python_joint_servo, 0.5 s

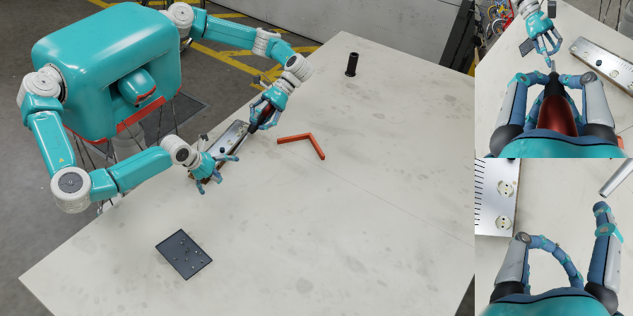R joints 64 38 -68 106 -118 53 -75, 459 -3 80, 24 56 -79, 92 -40 -1, 0, tips 0 -6 109, 76 0 122, 0 5 109, -76 0 122. L joints 58 50 -38 87 -64 80 -140, 487 149 209, -16 -76 -63, -98 9 15, 22, tips 0 18 120, 18 0 120, 0 -17 119, -18 0 120. Torso joints 395. Base. Camera 1098 -713 1091, -45 56 -70, 78 63 0
right.servo_j([1.120, 0.668, -1.188, 1.854, -2.059, 0.930, -1.317])
right.gripper.move(0.000)
right.move_thumb(0.000, -0.006, 0.109)
right.move_index(0.076, 0.000, 0.122)
right.move_middle(0.000, 0.005, 0.109)
right.move_ring(-0.076, 0.000, 0.122)
left.servo_j([1.013, 0.877, -0.668, 1.518, -1.117, 1.401, -2.435])
left.gripper.move(0.022)
left.move_thumb(0.000, 0.018, 0.120)
left.move_index(0.018, 0.000, 0.120)
left.move_middle(0.000, -0.017, 0.119)
left.move_ring(-0.018, 0.000, 0.120)
torso.move(0.395)
base.move(0.000, 0.000, 0.000)

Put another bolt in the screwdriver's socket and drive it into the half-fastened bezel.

right.servo_j([1.118, 0.668, -1.190, 1.854, -2.061, 0.928, -1.320])
right.move_thumb(0.000, 0.000, 0.105)
right.move_middle(0.000, -0.006, 0.100)
right.move_ring(-0.076, 0.000, 0.121)
left.servo_j([0.996, 0.816, -0.735, 1.541, -1.172, 1.309, -2.419])
left.gripper.move(0.007)
left.move_thumb(0.000, -0.001, 0.108)
left.move_index(-0.009, 0.005, 0.102)
left.move_middle(0.001, 0.006, 0.104)
left.move_ring(0.008, 0.005, 0.103)
torso.move(0.396)
